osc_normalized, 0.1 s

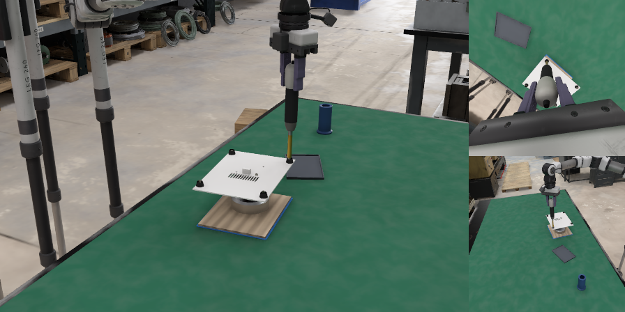R 848 -63 289, 0 -1 -100, 87 -50 1, 34. Base. Camera 1331 -1240 670, -43 81 -40, 88 47 -1

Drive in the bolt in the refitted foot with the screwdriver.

[0.001, -0.007, 0.007, 0.000, 0.000, 0.000, 0.55, 0.000, 0.000, 0.000]
